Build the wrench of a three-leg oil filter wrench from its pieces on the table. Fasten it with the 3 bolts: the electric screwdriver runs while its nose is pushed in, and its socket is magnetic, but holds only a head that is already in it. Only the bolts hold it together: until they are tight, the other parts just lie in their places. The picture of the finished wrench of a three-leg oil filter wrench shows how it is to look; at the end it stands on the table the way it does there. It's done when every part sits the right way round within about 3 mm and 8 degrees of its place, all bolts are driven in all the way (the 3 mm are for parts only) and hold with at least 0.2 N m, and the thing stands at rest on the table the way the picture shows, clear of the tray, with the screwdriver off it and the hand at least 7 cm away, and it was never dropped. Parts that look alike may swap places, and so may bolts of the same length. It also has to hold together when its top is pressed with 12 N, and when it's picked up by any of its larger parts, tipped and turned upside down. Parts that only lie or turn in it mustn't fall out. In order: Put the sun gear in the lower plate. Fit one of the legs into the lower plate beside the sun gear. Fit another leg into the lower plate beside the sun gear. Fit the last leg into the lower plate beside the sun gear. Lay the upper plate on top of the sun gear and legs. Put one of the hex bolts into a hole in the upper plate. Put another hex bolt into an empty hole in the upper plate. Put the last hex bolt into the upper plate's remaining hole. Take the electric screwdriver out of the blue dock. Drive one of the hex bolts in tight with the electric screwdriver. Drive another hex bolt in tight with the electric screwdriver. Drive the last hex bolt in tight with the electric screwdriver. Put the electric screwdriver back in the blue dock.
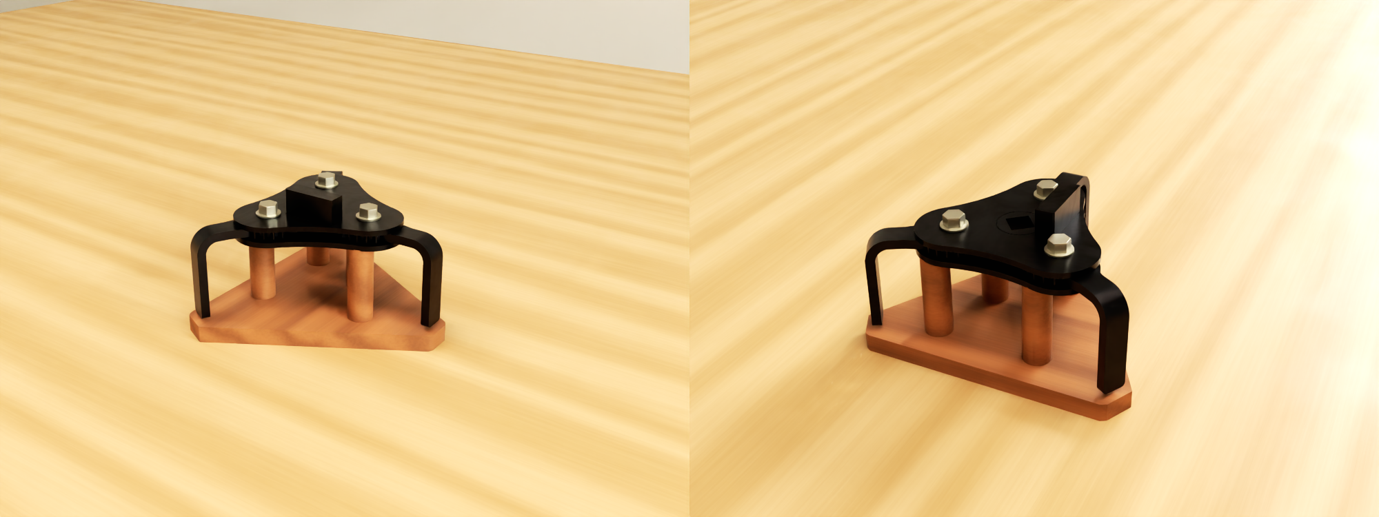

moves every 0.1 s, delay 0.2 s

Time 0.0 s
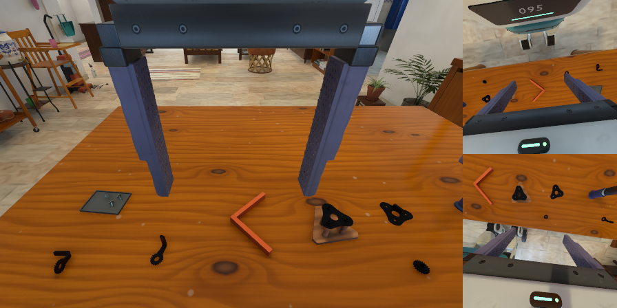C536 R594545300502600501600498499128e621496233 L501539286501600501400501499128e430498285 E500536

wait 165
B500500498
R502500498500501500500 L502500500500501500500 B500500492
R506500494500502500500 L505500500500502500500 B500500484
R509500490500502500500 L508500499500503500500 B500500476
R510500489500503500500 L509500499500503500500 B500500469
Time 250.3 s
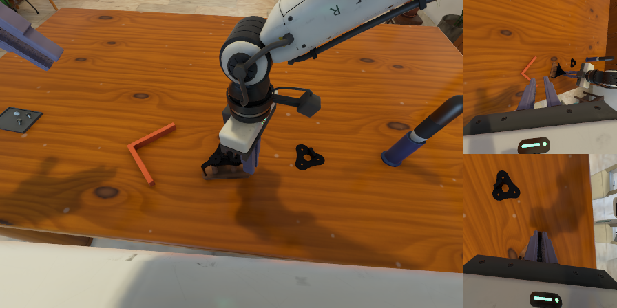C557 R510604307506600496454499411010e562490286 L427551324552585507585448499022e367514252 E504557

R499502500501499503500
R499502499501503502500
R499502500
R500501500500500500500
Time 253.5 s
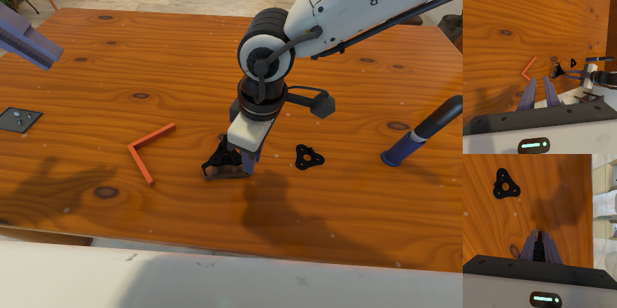C557 R510598307500600499453499412022e567486283 L427551324552585507585448499022e367514252 E504557

R500492499
R500498500
hold
hold
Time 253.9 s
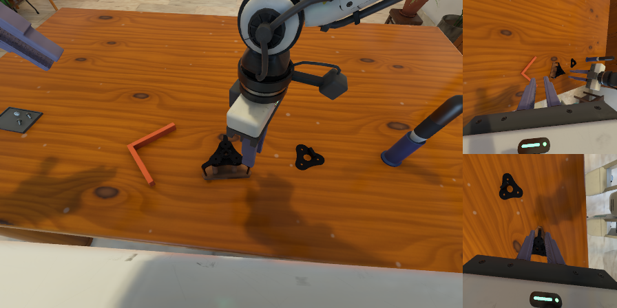C557 R510592307500600499453499412028e568484281 L427551324552585507585448499022e367514252 E504557

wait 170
R500499500
R503492502500501500500
R508484504500504500505e507491492
R521482508500511500500
R536483513500519500510
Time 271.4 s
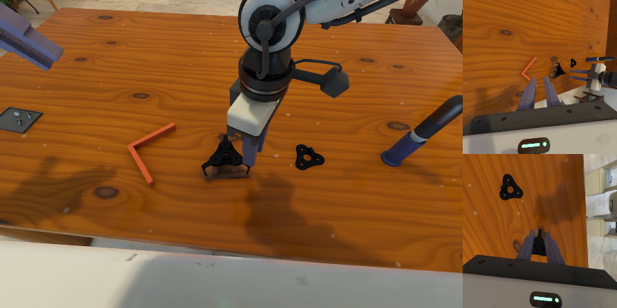C557 R511590307500600499452499412028e570482280 L427551324552585507585448499022e367514252 E504557

R545492515500524500500e537503490
R547502516500525500500e543517497
R546512517499525500500e543527502
R544518518500524499500e539531503
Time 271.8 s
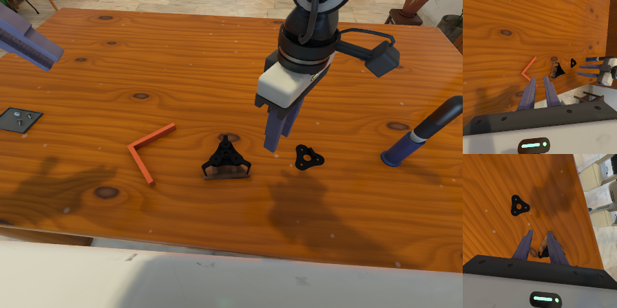C556 R527585313500600499428499431038e586484276 L427552324552585507585448499022e367515252 E504557

R540524515500522499500e535535503
R535528513500519499500e531538502
R524527509500512500500e522533503
R512523504500506500500e513524503
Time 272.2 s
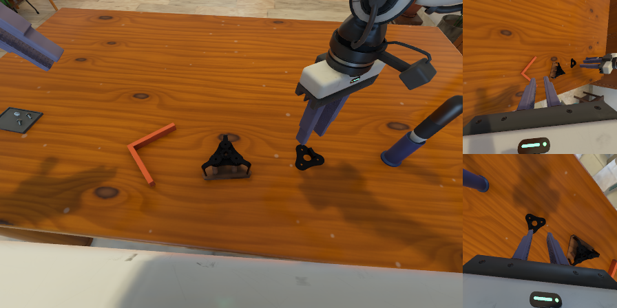C556 R546594320499600498408498460038e602500277 L427551324552585507585448499022e367515252 E504557

R504513501
hold
R500500500
hold
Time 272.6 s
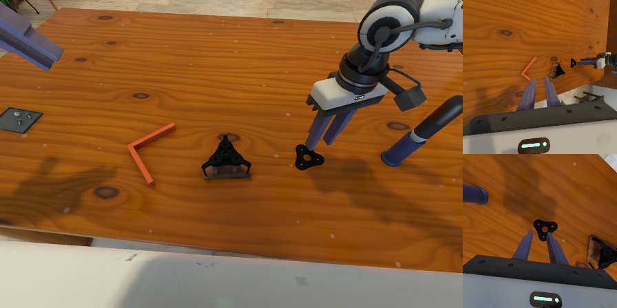C557 R551602321499600498405498468038e605506278 L427551324552585507585448499022e367514252 E504557

hold
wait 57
R500503500500500500494
R500510500
R500517500500500500486
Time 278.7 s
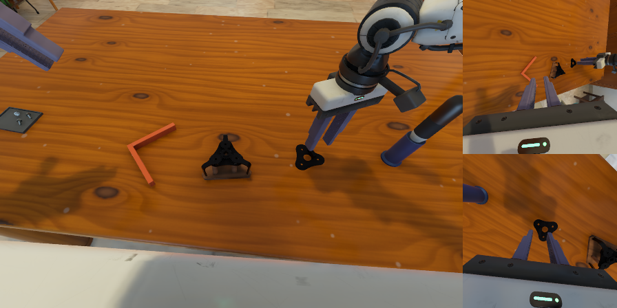C557 R551602322499600498405498468038e605506278 L427551324552585507585448499022e367514252 E504557

R499520500
R499519500
R499514500
R499509500501501500500
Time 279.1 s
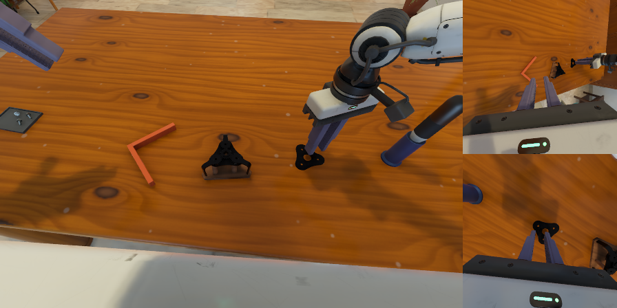C557 R551609322499600498405498468024e604510280 L427551324552585507585448499022e367514252 E504557

hold
R500501499500500500500
hold
R500500500500500500476
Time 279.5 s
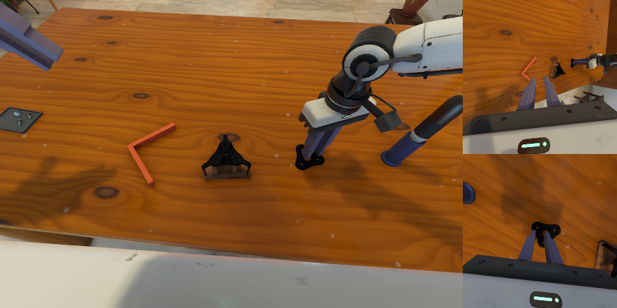C557 R550613321499600499405499468024e604511281 L427551324552585507585448499022e367514252 E504557

hold
hold
hold
hold
hold
